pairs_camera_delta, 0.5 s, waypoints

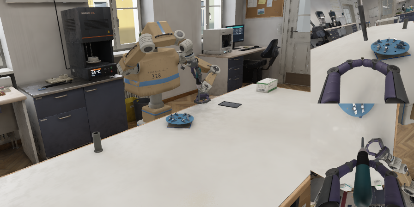R 282 -159 1648, 40 83 40, -33 -28 90, 24, tips 0 -19 145, 0 21 146. L 323 -1 1741, -21 46 -86, -95 12 30, 0, tips 0 7 129, 0 -6 130. Base. Camera 643, -7 -95 -31

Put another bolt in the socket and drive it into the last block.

R: position x=+0 y=-1 z=+0 rotation rx=+0.1 ry=+0.0 rz=+0.0 grip=-15 thumb thumb_x=+0 thumb_y=+27 thumb_z=-13 index index_x=+0 index_y=-41 index_z=-24 | L: position x=-26 y=+6 z=-28 rotation rx=-6.4 ry=-3.8 rz=+9.1 thumb thumb_x=+0 thumb_y=-3 thumb_z=-2 index index_x=+0 index_y=+3 index_z=-1 | base forward=+0 left=+0 turn_left=+0.0
